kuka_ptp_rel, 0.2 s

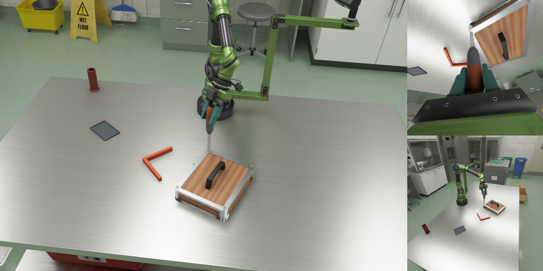R joints -37 -6 -24 121 -44 62 50, 353 -3 219, 31 -27 -91, 64 77 -1, 33. Camera 1494 81 1092, -76 -7 -64, -11 99 3

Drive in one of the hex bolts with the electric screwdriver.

PTP_REL {A1 0.03, A2 -0.28, A3 0.06, A4 -0.22, A5 -0.14, A6 0.55, A7 -0.35}
GRIP(23.1)
